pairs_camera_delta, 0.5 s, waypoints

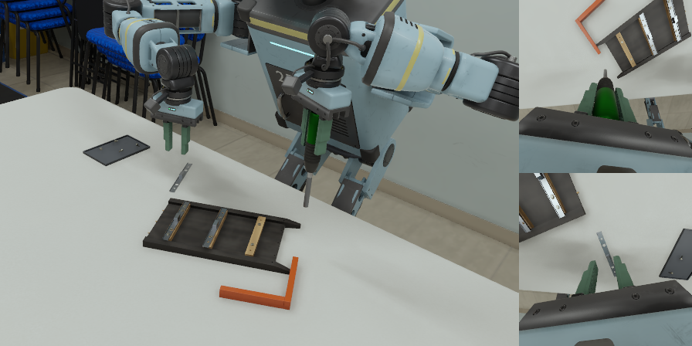R -196 -62 1276, -8 86 51, -95 -22 23, 30. L 101 -55 1004, -8 86 50, -53 -46 71, 31. Base. Camera 1461, 8 -86 -50

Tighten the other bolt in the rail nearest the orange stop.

R: position x=+0 y=+0 z=+0 | L: position x=-158 y=+27 z=+15 grip=-31 | base forward=+0 left=+0 turn_left=+0.0
